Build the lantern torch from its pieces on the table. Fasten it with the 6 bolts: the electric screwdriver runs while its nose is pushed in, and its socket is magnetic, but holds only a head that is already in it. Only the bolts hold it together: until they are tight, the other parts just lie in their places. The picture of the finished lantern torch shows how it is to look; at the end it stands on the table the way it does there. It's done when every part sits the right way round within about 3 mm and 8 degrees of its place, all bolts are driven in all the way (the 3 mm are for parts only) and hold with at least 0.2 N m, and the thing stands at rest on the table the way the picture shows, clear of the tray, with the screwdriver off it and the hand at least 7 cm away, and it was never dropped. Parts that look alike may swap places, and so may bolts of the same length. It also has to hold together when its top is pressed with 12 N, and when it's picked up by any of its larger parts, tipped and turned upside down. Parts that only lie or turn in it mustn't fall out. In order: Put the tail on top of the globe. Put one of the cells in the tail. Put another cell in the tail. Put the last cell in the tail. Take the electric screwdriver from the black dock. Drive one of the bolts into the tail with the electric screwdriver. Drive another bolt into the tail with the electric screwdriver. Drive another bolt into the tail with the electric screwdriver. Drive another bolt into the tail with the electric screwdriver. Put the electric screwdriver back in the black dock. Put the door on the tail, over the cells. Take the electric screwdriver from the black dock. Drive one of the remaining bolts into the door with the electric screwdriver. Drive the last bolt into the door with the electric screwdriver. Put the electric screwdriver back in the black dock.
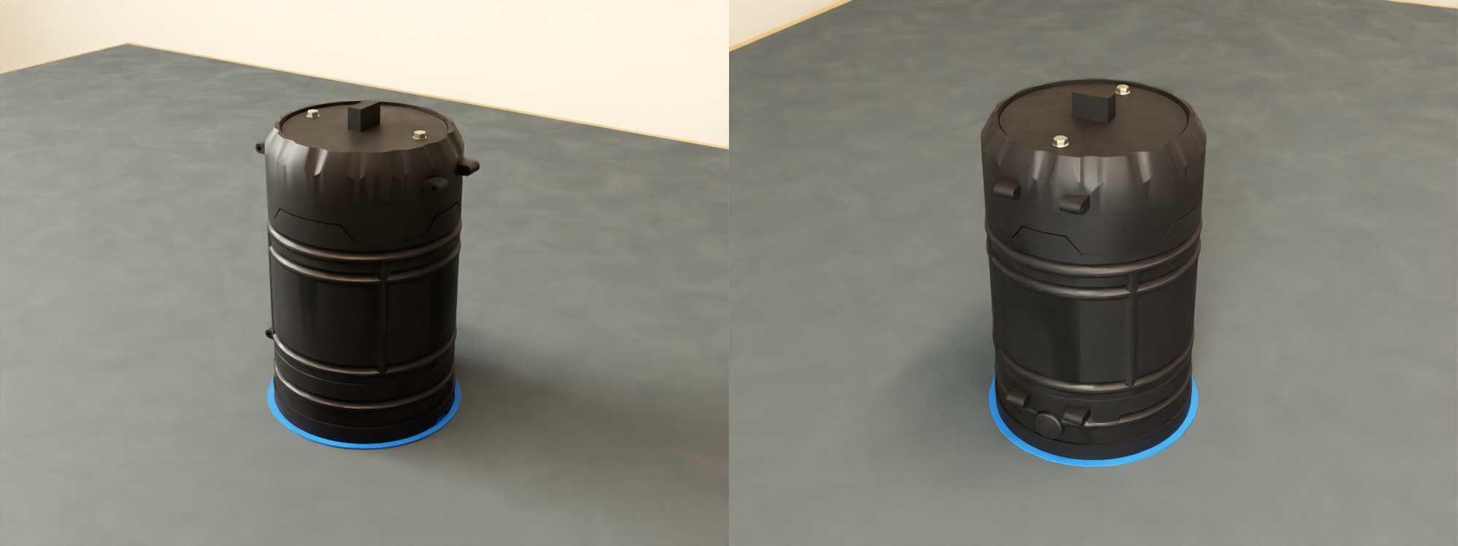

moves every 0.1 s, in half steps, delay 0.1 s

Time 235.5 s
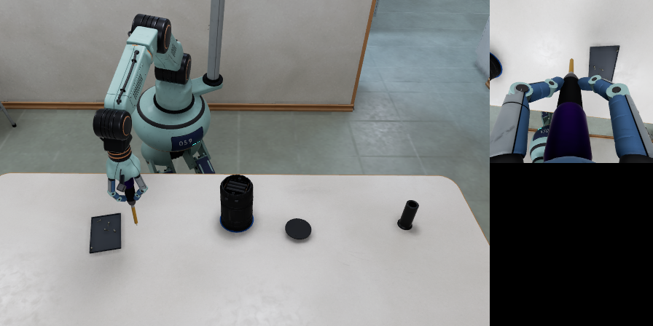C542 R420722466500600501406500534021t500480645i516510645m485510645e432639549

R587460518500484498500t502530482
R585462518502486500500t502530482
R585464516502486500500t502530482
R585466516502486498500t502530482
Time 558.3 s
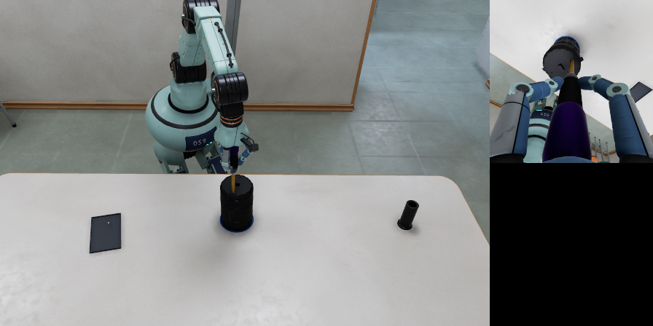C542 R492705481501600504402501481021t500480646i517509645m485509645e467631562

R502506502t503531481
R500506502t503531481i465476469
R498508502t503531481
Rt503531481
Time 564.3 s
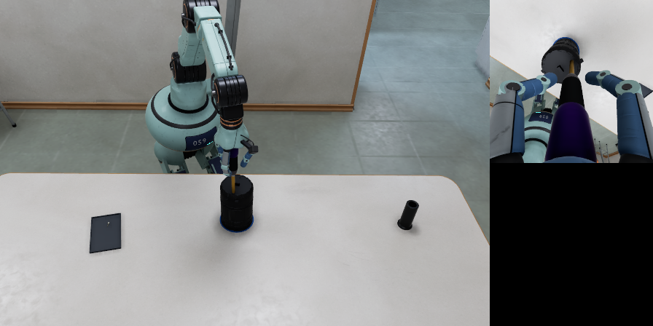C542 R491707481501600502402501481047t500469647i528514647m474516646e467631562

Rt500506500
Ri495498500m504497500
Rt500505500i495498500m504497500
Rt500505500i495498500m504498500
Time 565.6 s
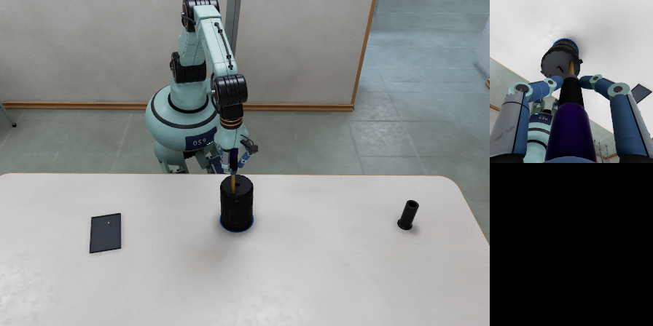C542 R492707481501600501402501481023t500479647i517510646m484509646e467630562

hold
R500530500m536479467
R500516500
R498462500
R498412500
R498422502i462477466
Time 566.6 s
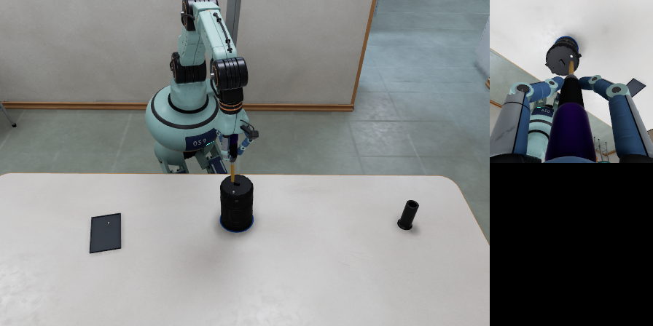C542 R491695481501600502402501481022t500480646i516510646m484509646e467629563

Rm537479467
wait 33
Rt500532479
hold
hold
hold
hold
hold
hold
hold
hold
hold
hold
hold
hold
hold
hold
hold
hold
hold
hold
hold
hold
Ri462476466
hold
hold
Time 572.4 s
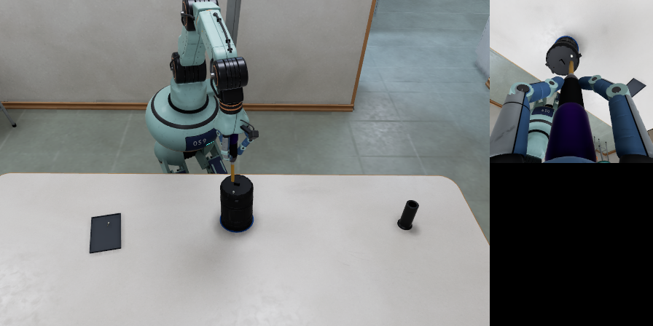C542 R491695481501600502402501481022t500480646i517510646m485509646e467629563

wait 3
R498498500
R492498500500502500500
R480496501500504500500
R460498502500510500500i462477466
R440504502500516500500
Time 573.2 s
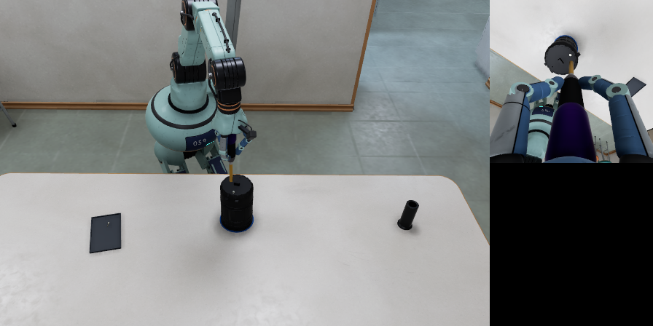C542 R489695481501600502402501483022t500480646i517510646m485509646e466629564

R428510503500524500500
R420516503498528502500
R420524505500530502500
R420530507500530502500
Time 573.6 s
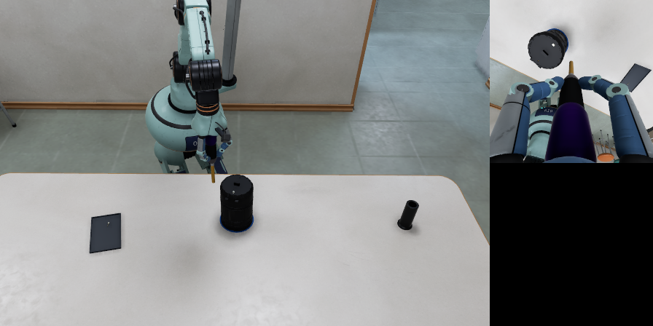C542 R474697482501600501400501499022t500480646i517510646m485510646e461626566

R418536505500528502500
R416540505500526502500
R420542505500526500500
R420544505498526500500
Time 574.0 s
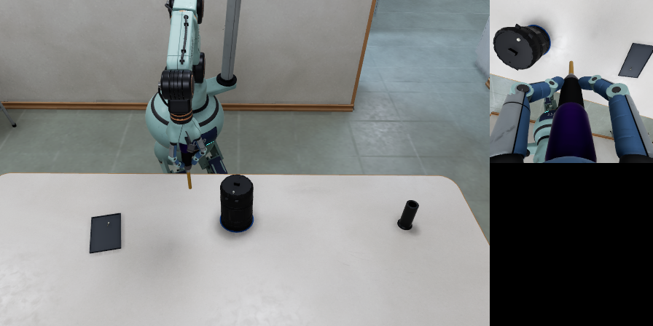C542 R456705483501600502402501521022t500480646i517510646m485510646e456625567

R418544503498524502500
R422542501500524502500
R422544501500524502500
R420548503500524502500
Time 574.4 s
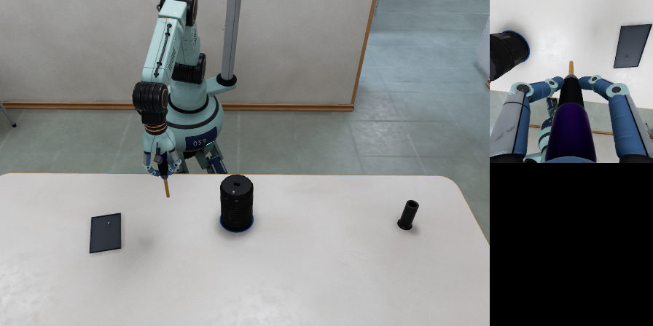C542 R439715483501600501408501539022t500480646i517510646m485510646e450626565

R420546505500524502500
R422544505500526502500
R424544503498526502500
R426546501498526500500
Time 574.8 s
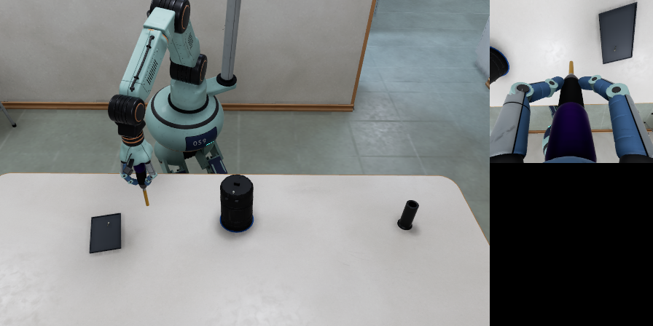C542 R423725484501600501416500553022t500480646i517510646m485510646e444629560

R424546503500528500500
R422544503500530502500
R424540503498532502500
R434534503498532502500
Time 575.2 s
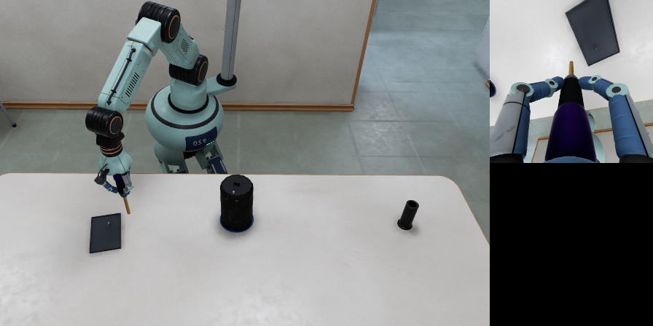C542 R404736484501600500431500572022t500480646i517510646m485510646e436634555

R446526504500528502500
R458518504500520500500
R476508503498512500500
R488504502m536478467
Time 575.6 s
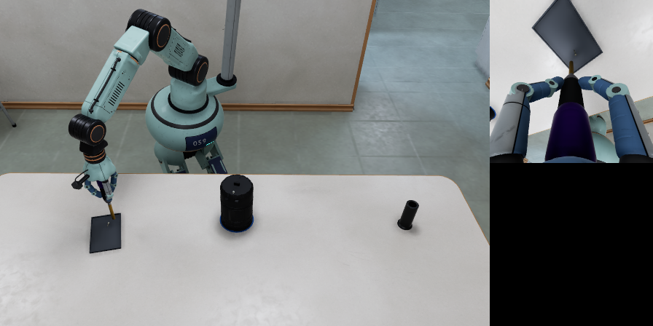C542 R392743485501600500447501585022t500480646i517510646m485510646e429639552

R496500500500502502500
hold
hold
hold
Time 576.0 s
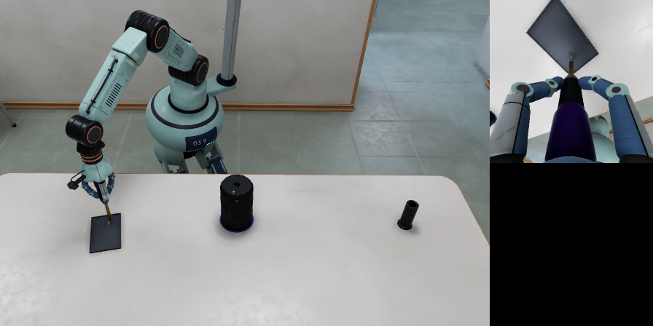C542 R390744485500600499449501586022t500480646i516510646m485509646e428639552

hold
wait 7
R496498494
R492500490
R490502488
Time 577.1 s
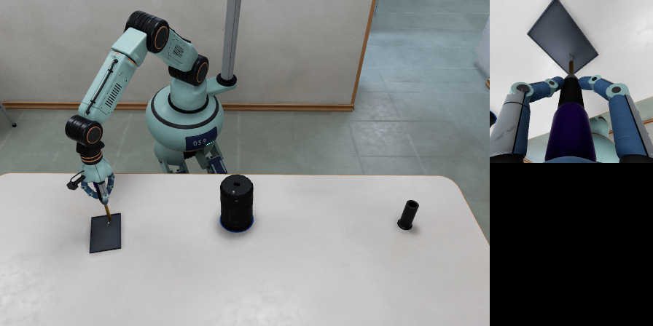C542 R390743485500600499449501586022t500480646i516510646m485509646e428639551

R492504490
R498506494
R500506498500496500500
R500504500500486500500
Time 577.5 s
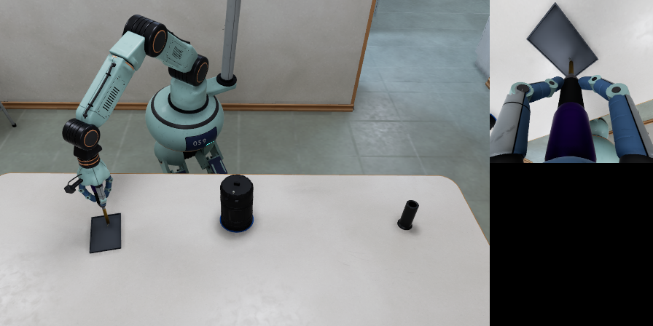C542 R389745482500600500449501586022t500480646i516510646m485509646e427642550

R500502500500474500500
R500502500500458500500
R500502500500446500500
R500502500500440500500
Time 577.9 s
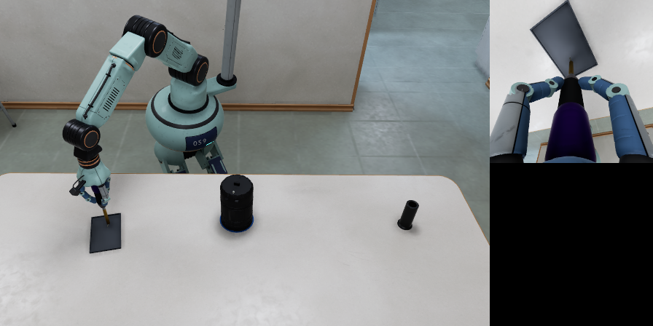C542 R389745482500600500430500571022t500480646i516510646m485509646e427642550

R500502500500438500500
R500502500500440500500
R500502498500442500500
R500500500500450500500
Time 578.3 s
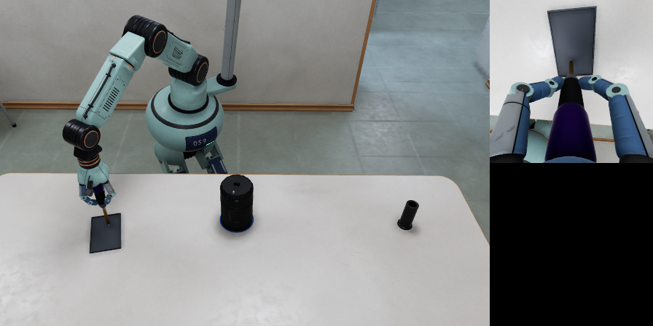C542 R389745482500600500406500533022t500480646i516510646m485509646e427642550

R500500500500458500500
R500500500500478500500
hold
Rt499532480
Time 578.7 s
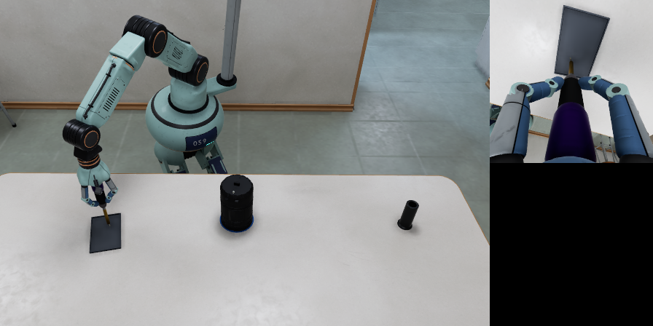C542 R389745482500600500400500509022t500480646i516510646m485509646e427642549

R500500500500500500500t499532480
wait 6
Rt499532480
Rt499532480
Rt499532480
R498500500t499532480
R498498498t499532480i463476466
R500498494t499532479
R506498490t499532479
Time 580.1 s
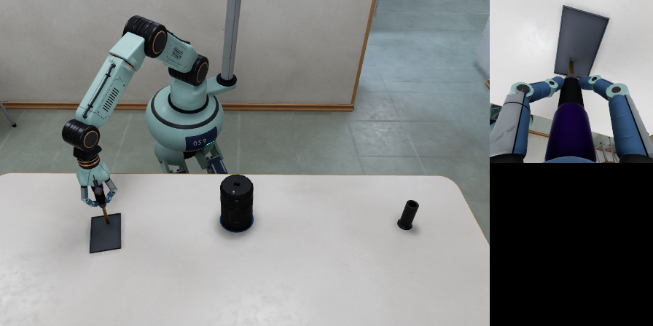C542 R388745482500600500400500509022t500480646i516510646m485509646e426642549

R511498484t499532479
R515498477t499532480
R515498471t499532480
R517500469t499532480
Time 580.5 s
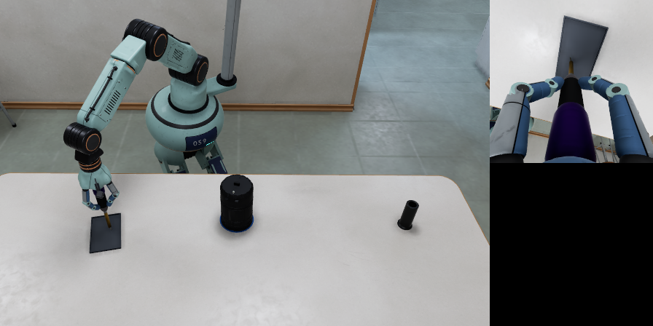C542 R391745478500600500400500509022t500480646i516510646m485509646e427644548

R517500471t499532479
R515500471t499532479
R515500469t499532480
R517500469t499532480
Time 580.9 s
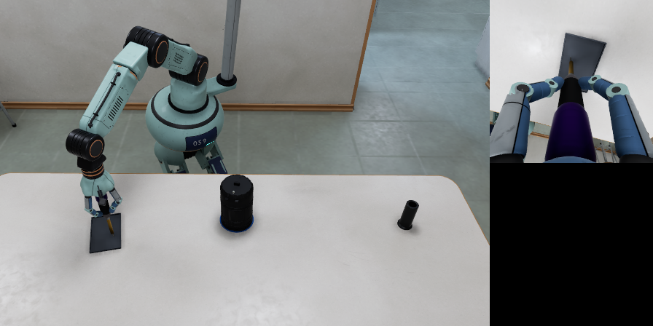C542 R394745471500600500400500509022t500480646i516510646m485509646e428648544

R517500473t499532480
R515498473t499532479
R515498479500510498500t499532479
R515498483498522498500t499532479
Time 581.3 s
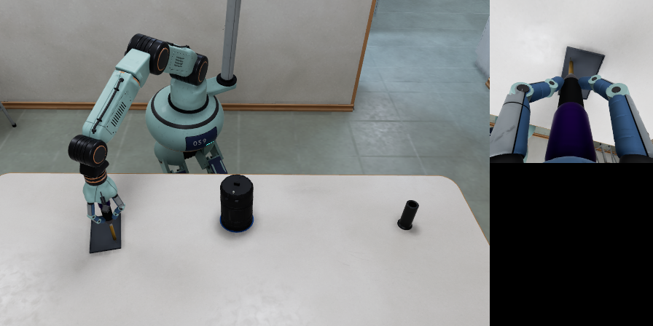C542 R398745465500600500400500510022t500480646i517510646m485509646e429652541

R514498489498528500500t499532480
R514500493500528500500t499532480i462477466
R512500492500522500500t499532480
R510500490t499532480
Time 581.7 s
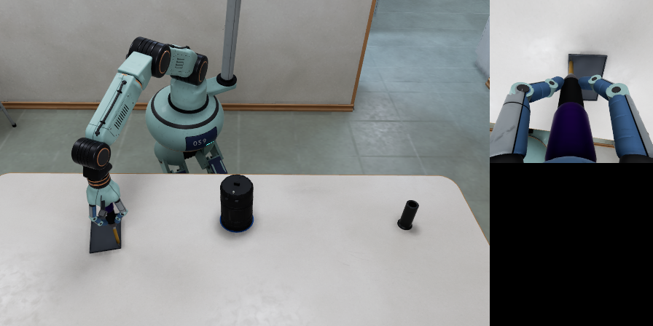C542 R401745462501600500404501529022t500480646i516510646m485510646e430654540

R508498492500504500500t499532480
Rt499532480
R500494500t499531480
R498492504t499531480
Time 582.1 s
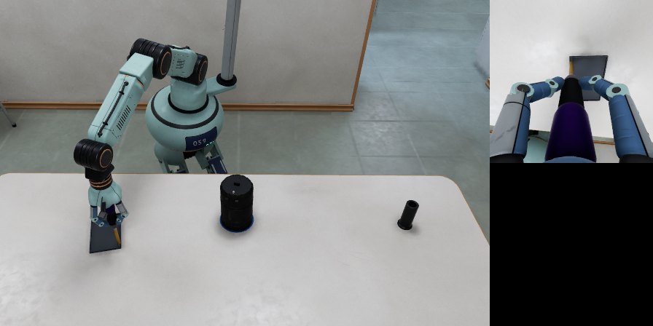C542 R402745461500600500405500533022t500481646i516510646m485510646e430654539

R493488514498500498500t499532480
R491484526t499532480
R493488522t499532480
Rt499532480
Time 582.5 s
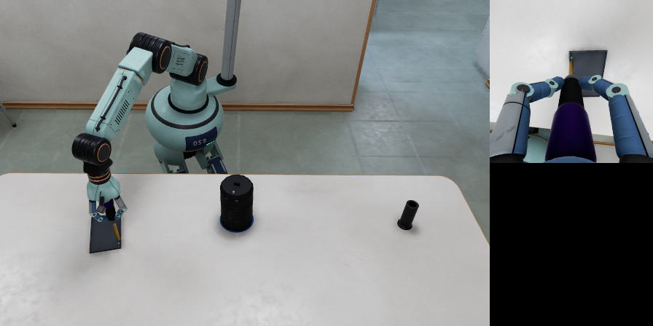C542 R401742465501600499405501533022t500480646i516510646m485510646e430651541

R500498502t499532480
R500498500t499532480
Rt499532480
Rt499532480
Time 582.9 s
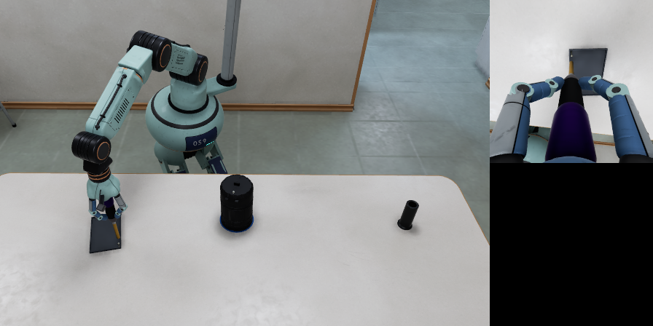C542 R401742465501600499405501533022t500480646i516510646m485510646e430650542

Rt499532480
Rt499532480
Rt499532480
Rt499532480
Rt499532480
Rt499532480
Rt499532480
Rt499532480
Rt499532480
Rt499532480
Rt499532480
R500498502498500500500t499532480
R498496506496498498500t499532480
R494496512490498496500t499532480
R487498524480494491500t499532480
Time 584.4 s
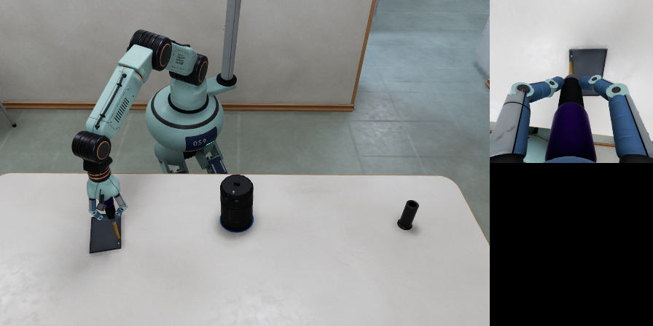C542 R401742465501600498405502532022t500480646i516510646m485510646e430649543

R481500535472492487500t499532480
R476502541465490483500t499532480
R474508545461488482500t499532480
R474514545461490482500t499532480
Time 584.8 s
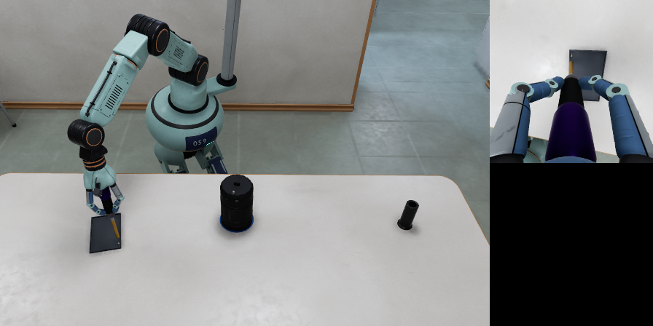C542 R398743471509598482405514526022t500480646i516510646m485510646e428640551

R476520545461490484500t499532480
R476524543459490484500t499532480
R476526541459490484500t499532480
R476532539457490486500t499532480
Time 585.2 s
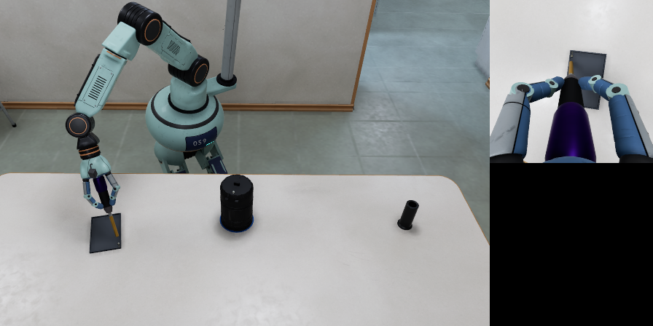C542 R393746479523586455406532512022t500480646i516510646m485510646e421636558

R479538535457492486500t499532480
R481538529458492488500t499532480
R483536523462494491500t499532480
R485532519468496491500t499532480
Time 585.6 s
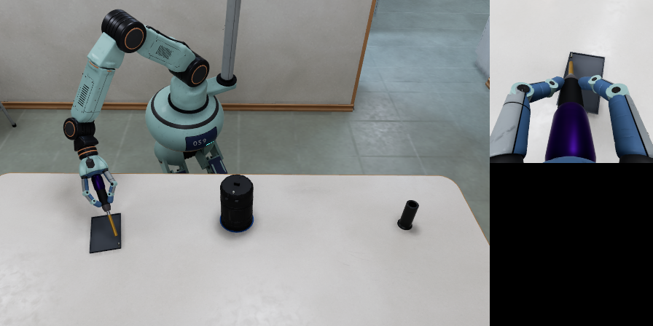C542 R388754487536562430410543492022t500480646i516510646m485510646e407643558

R489528516474496493500t499532480i463476466
R496518510484498495500t499532480
R500510506490498498500t499532480
Rt499532479
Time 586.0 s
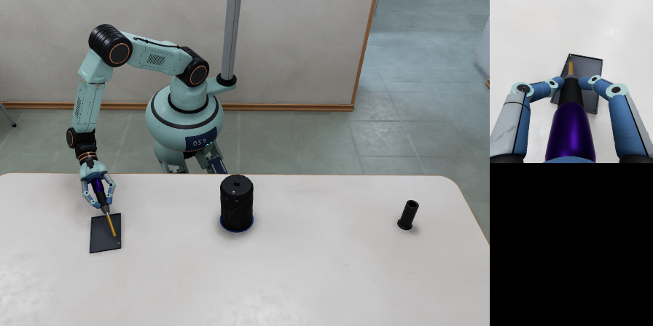C542 R386759490541546421413545481022t500480646i516510646m485510646e397653556

Rt499532479
Rt499532479
Rt499532479m536477466
Rt499532479
Rt499532479
Rt499532479
Rt499532479
Rt499532479
Rt499532479
R500500500t499532479
R502504498t499532479
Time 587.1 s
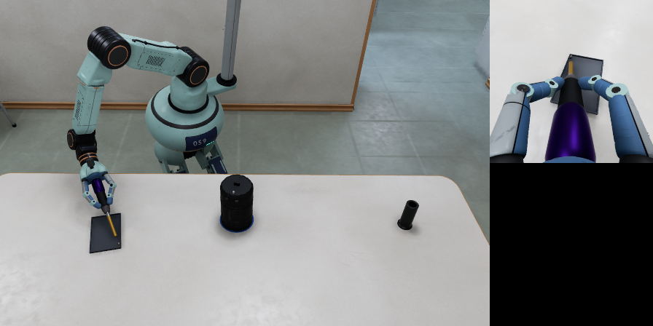C542 R386760491541544420413545480022t500480646i516510646m485510646e396655556

R508510492t499532479
R510512490t499532479
R510512492t499532480i463477467
R510508492t499532479
